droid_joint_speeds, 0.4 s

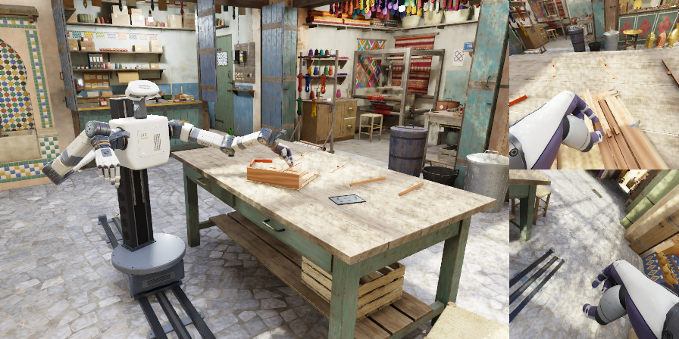R joints 58 64 -24 98 58 -96 29, 561 -460 183, 0 0 -100, 97 -26 0, 21, tips 15 22 125, 15 72 125, 7 43 75, -10 40 66, -21 39 59. L joints 69 32 -40 57 8 -95 110, 742 481 93, 48 9 -87, 18 -98 -1, 6, tips 15 -31 124, 16 -59 126, 6 -44 64, -10 -42 57, -22 -41 52. Torso joints 509. Base. Camera 1794 -1093 609, -62 74 -28, 77 64 -1

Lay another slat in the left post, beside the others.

[0.00, 0.00, 0.00, 0.00, 0.00, 0.00, 0.00, 0.78, 0.000, 0.000, 0.000, 0.000, 0.000, 0.000, 0.000, 0.000, 0.000, 0.000, 0.000, 0.000, 0.000, 0.000, 0.000, -0.15, -0.01, 0.01, -0.03, -0.04, 0.13, 0.09, 1.00, 0.000, 0.000, 0.000, 0.000, 0.000, 0.000, 0.000, 0.000, 0.000, 0.000, 0.000, 0.000, 0.000, 0.000, 0.000, 0.000, 0.000, 0.000, 0.000]
